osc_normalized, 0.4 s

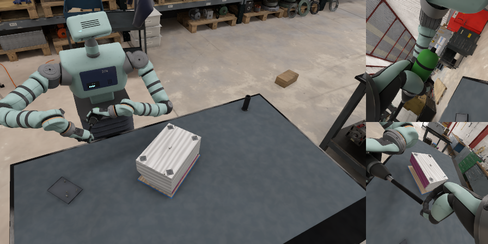R 470 -150 296, -26 -3 -96, 39 91 -14, 0, tips 15 34 90, 16 45 92, 6 38 53. L 317 -110 266, 2 -69 -73, 30 70 -65, 0, tips 12 -34 103, 17 -39 103, 4 -37 101. Base. Camera 1314 -112 1151, -64 34 -69, 42 90 5

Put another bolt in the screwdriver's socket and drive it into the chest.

[-0.006, -0.006, -0.001, 0.087, -0.032, -0.003, 1.00, 0.000, 0.000, 0.000, 0.000, 0.000, 0.000, 0.000, 0.000, 0.000, -0.001, -0.002, 0.000, 0.000, 0.000, 0.000, 1.00, 0.000, 0.000, 0.000, 0.000, -0.004, 0.006, 0.000, 0.000, 0.000, 0.000, 0.000, 0.000]
